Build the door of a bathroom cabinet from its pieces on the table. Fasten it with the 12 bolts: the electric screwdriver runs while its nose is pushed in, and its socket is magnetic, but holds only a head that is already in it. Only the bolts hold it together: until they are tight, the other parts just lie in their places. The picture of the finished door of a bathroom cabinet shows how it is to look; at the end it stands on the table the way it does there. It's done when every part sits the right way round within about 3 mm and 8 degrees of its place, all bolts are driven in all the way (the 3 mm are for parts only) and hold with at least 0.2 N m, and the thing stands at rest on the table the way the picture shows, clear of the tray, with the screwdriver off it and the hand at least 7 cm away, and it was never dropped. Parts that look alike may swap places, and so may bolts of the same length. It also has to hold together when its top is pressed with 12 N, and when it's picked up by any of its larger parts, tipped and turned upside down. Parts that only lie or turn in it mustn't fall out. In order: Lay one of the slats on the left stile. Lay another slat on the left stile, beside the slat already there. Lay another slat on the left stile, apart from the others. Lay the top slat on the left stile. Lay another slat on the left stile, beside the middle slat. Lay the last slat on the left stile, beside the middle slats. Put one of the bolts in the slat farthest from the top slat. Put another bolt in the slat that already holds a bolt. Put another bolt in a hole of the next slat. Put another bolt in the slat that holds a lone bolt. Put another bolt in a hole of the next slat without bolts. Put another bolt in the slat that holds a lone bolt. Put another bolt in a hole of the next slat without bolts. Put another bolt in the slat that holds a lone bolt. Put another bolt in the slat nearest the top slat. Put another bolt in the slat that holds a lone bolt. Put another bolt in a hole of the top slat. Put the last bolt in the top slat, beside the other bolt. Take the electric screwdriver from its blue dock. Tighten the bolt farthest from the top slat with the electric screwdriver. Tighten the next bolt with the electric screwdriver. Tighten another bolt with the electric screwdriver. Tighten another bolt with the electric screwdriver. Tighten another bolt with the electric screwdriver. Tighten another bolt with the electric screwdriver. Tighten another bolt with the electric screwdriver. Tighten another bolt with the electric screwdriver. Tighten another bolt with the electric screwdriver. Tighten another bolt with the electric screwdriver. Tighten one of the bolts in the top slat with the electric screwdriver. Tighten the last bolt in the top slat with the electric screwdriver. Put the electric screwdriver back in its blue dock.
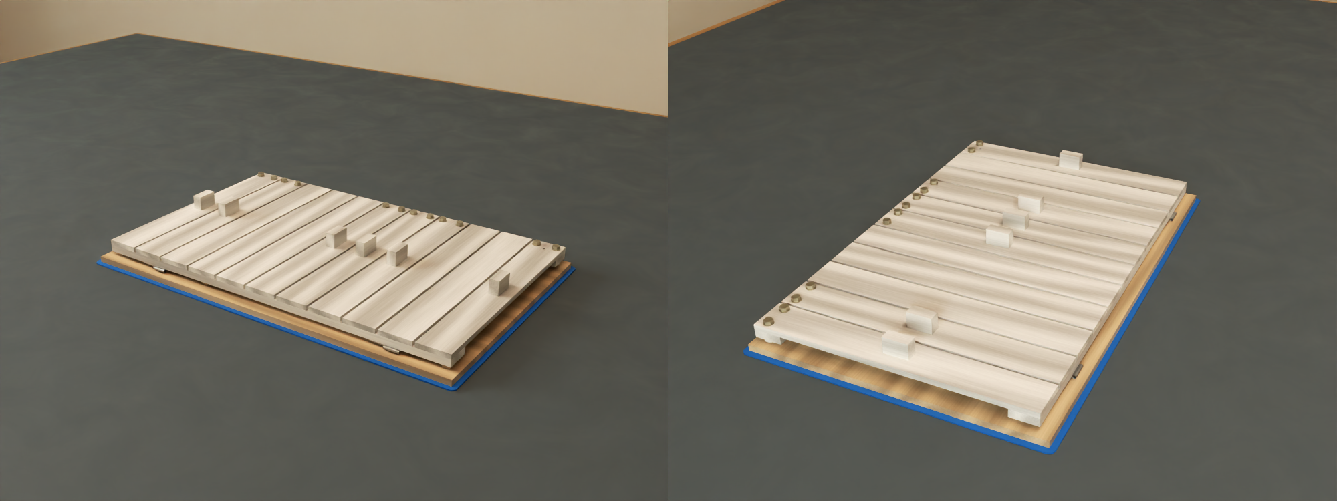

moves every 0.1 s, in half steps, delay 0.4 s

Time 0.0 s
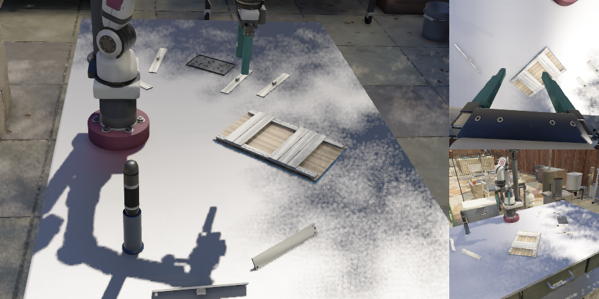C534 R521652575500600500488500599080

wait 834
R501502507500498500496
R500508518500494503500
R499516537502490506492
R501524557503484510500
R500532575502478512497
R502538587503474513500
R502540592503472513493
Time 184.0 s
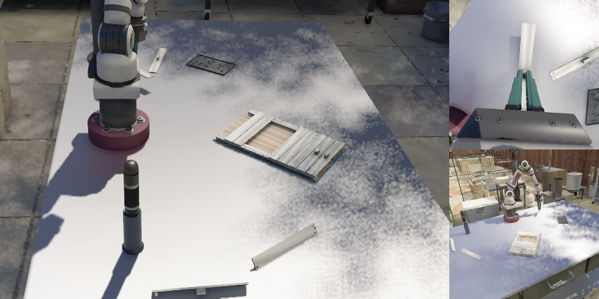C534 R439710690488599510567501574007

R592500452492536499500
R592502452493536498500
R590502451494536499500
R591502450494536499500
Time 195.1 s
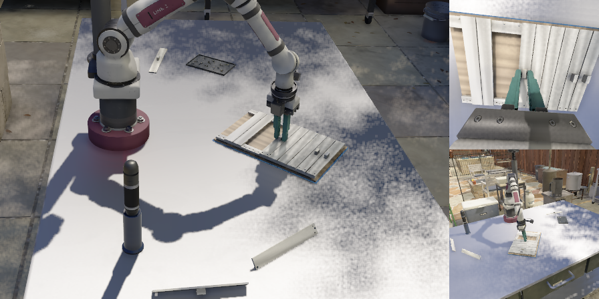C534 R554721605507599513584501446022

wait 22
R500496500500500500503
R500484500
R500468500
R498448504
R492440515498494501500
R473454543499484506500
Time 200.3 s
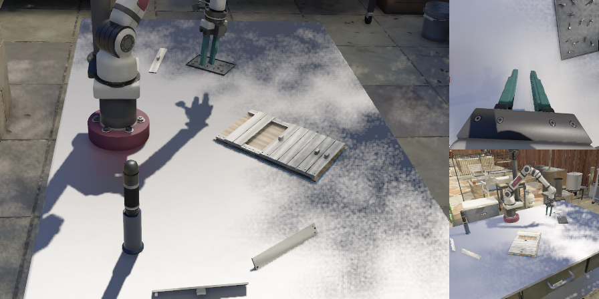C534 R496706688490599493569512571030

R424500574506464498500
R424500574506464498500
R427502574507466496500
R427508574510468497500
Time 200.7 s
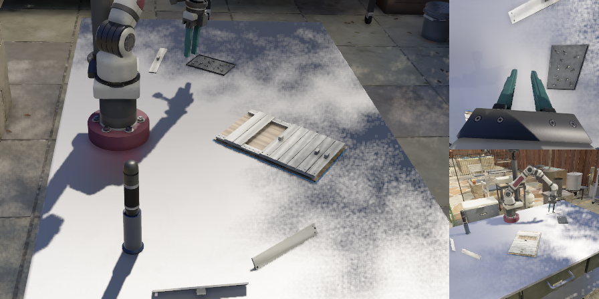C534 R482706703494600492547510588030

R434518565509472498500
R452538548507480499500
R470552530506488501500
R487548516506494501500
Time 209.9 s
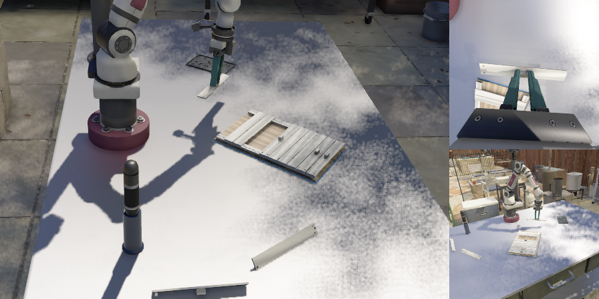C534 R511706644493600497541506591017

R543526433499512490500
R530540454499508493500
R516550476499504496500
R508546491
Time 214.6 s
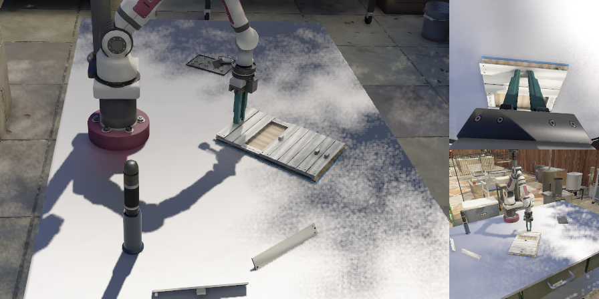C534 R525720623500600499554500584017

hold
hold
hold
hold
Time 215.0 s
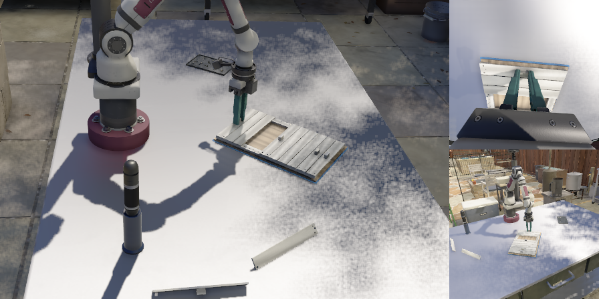C534 R525721624500600499554500584017

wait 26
R500504500500500500514
R500504500500500500513
hold
R500502500
hold
hold
hold
hold
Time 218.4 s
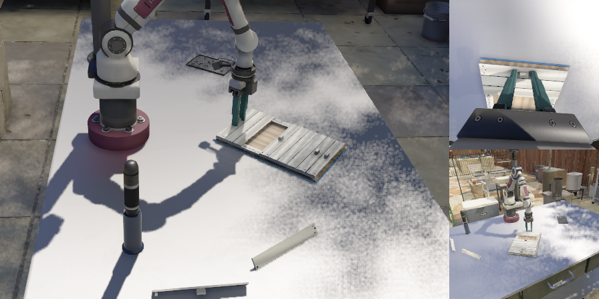C534 R525721623500600499554500584030

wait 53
R500494500
R500482500
R499464498
R499446496500502500500
R502444483500510500500
R505456459500522503500
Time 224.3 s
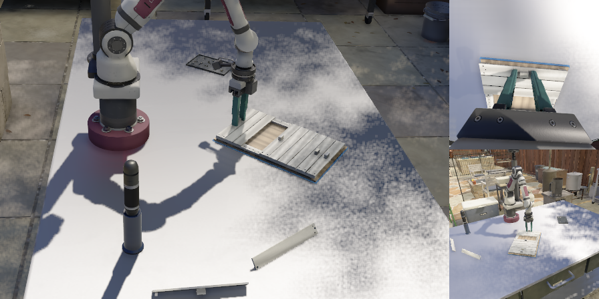C534 R525720624501600499554500584030

R508472441500530503495
R507488434501534502500
R508496431501536502500
R508498428498538501500
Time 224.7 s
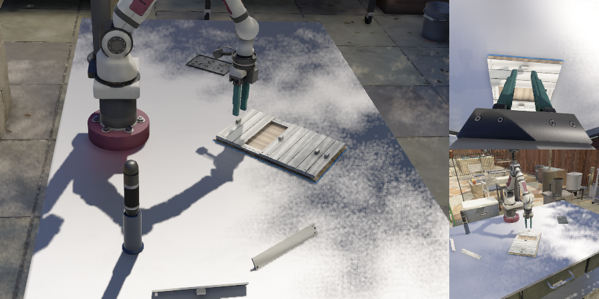C534 R525710621501600499558500581030

R509498427498538501500
R511498429500536500500
R509500427499536498500
R511500426499538498500
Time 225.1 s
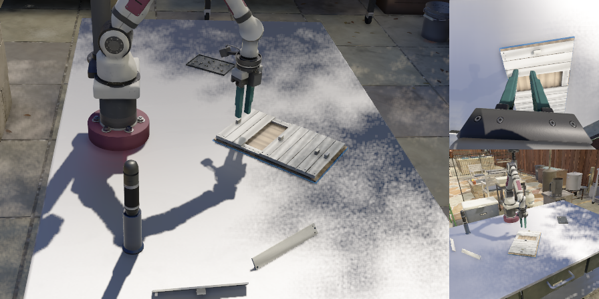C534 R527707607499600501577500564025

R511500423499538498500
R511500423499536498500
R511498423497536497497
R512498420497536497500
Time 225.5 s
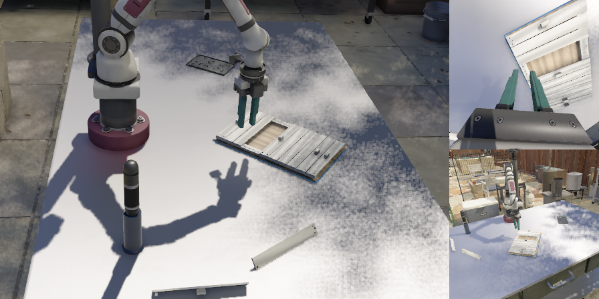C534 R529707592500600502591499541025

R512498417499538496507
R512500414498538494500
R512500412496536493500
R514498408496536493500
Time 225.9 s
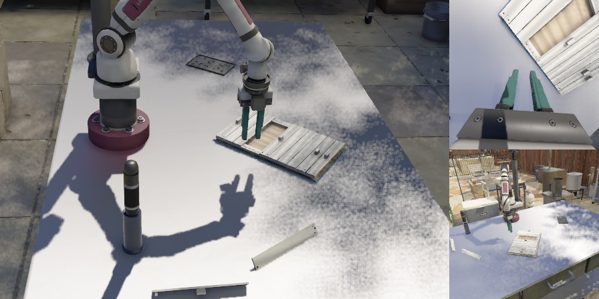C534 R531706576502600502599498515023

R514498405496536493500
R514498405496536493500
R515496402496536493496
R514496398497536490500
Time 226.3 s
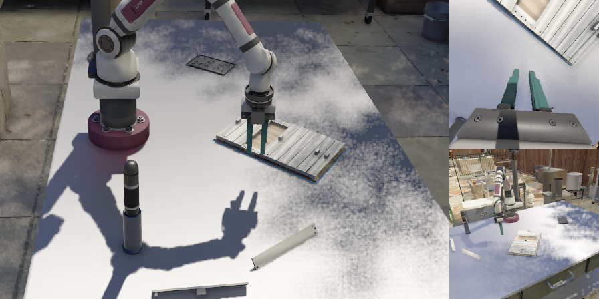C534 R534706558506600501599494488022

R512498396495536488500
R515500396495534488500
R517500395493534488500
R517500392491534486500
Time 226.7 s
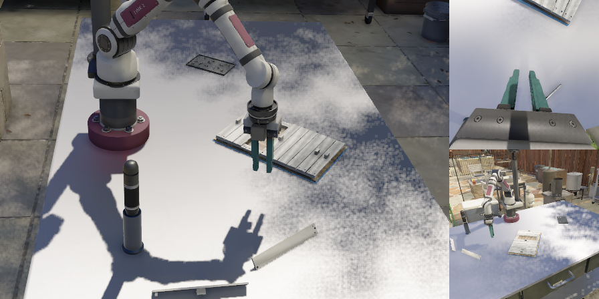C534 R537705535512599497591488460018

R515502396493532485500
R513510400493528485500
R509526417491524486500
R502546446494516490500
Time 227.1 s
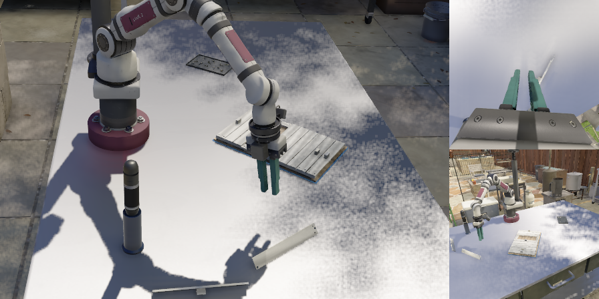C534 R540705516518598491579480441018

R498552473495508494500
R497546490497504497500
R496532498
hold
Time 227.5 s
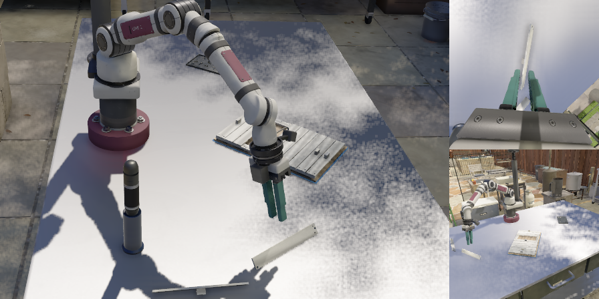C534 R543708498524596484564472429018

hold
R500500500
hold
hold
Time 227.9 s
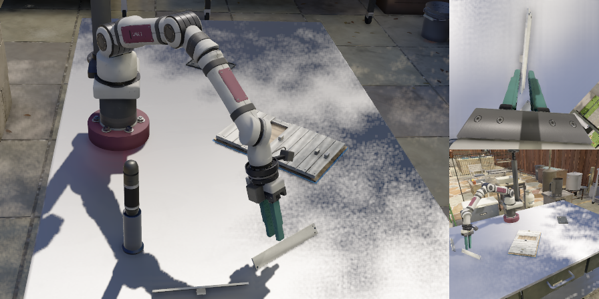C534 R542717496526595482562470427018

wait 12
R502508499
R506518498498500501500
R507524496
R507526496
R506520495
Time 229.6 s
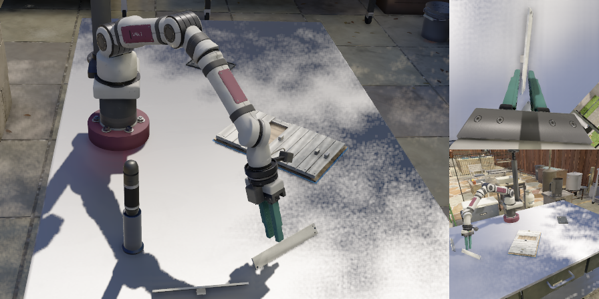C534 R542717496526595482562470427018

R508510494
R506502492
R505496493
R505494493
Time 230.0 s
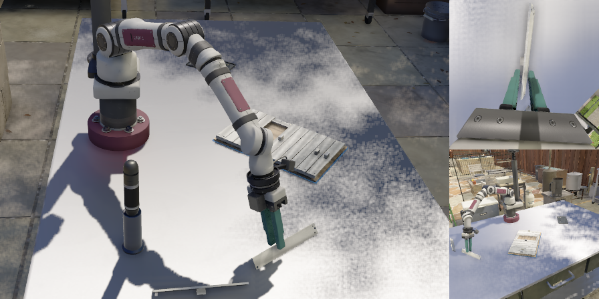C534 R543722495525595482562470428018

R505494496
R505494493
R506494492
R508500491
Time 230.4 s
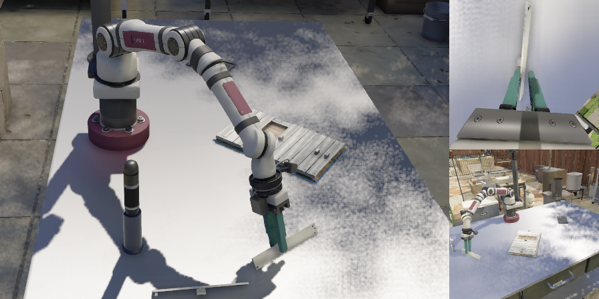C534 R545722494525595482562470428018

R509504490
R508508491
R506510492
R506510495
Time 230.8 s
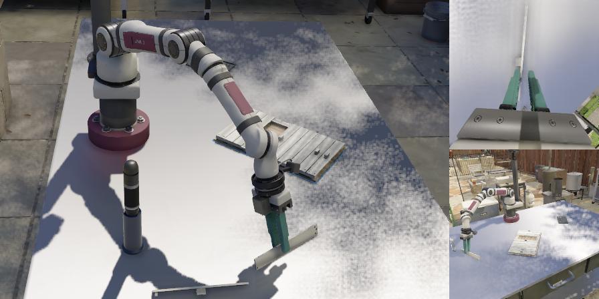C534 R546721492525595482562470428018

R506506492
hold
hold
hold
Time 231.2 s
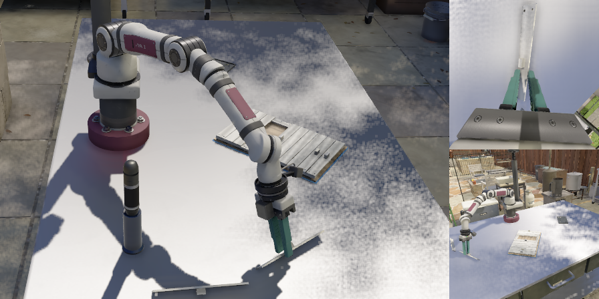C534 R547723491525595482562470428018

hold
hold
hold
hold
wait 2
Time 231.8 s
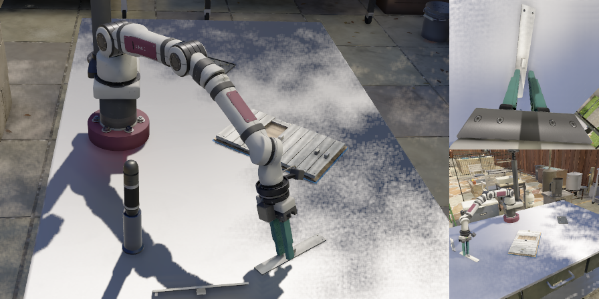C534 R548723490525595481562469428018

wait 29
R502498499
R501488502498496501500
R501476502497490503505
R503470503494476505500
R503470503489462509500
R504474505485452513500
R505480506483444514504
R505482506483442517500
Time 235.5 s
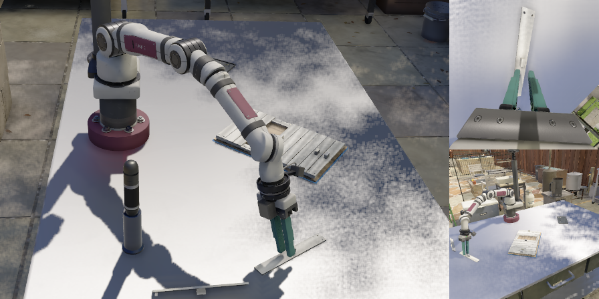C534 R548720490525595481566469432019

R506484508483442517500
R506486508483442517500
R505486506484442516503
R505486506484442516500
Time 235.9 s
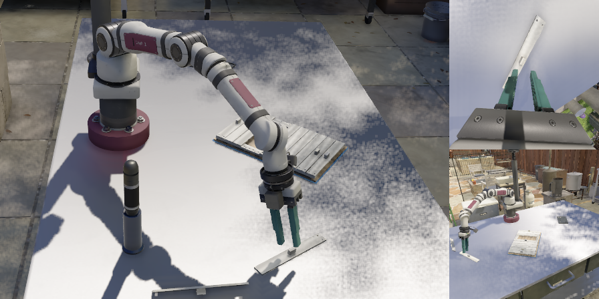C534 R549715491524595480589470465027

R505486506484442516500
R505490506486442517500
R506496508486444517500
R505514506488452517500
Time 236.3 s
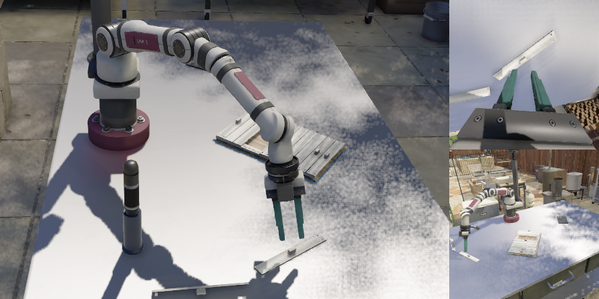C534 R550711492522595478598480509030

R502532506493464514500
R500538503496480508500
R501534502499492506500
R500520500
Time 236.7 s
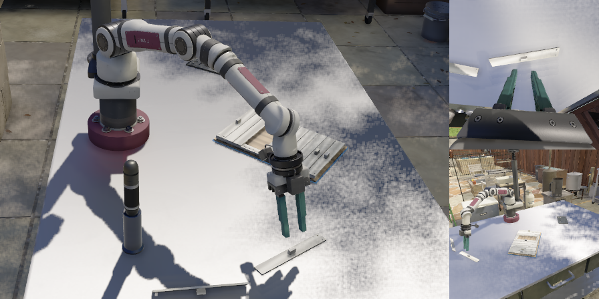C534 R552711493519595477584496554030

hold
R500500500
hold
hold
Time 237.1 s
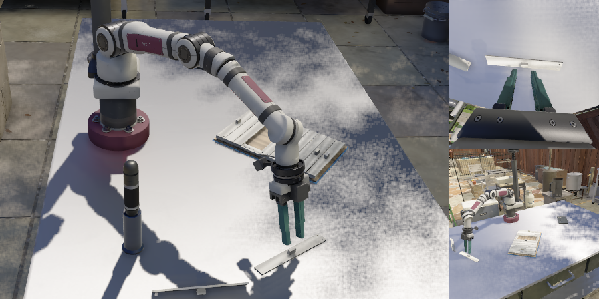C534 R552717494517596477579501562030

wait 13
R500506500
R500514500
R500520500
R500522500
R500520500
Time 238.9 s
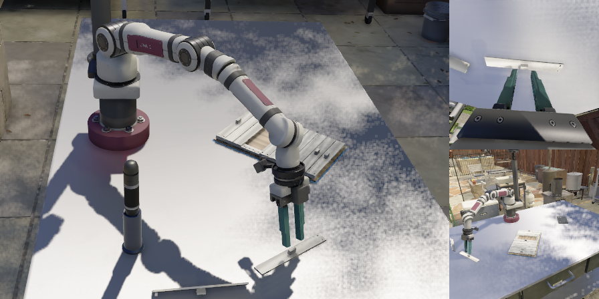C534 R552718494517596477579501561030

R500518500
R500512500
hold
hold
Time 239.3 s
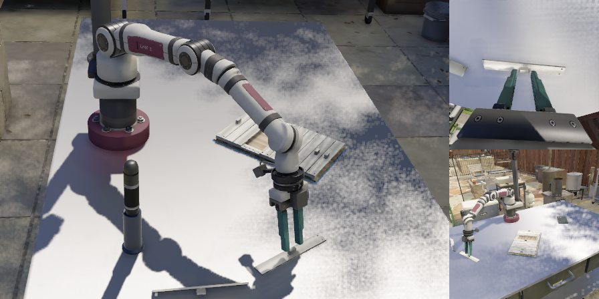C534 R552722494517596477579501561030

hold
hold
R502500499500500500470
hold
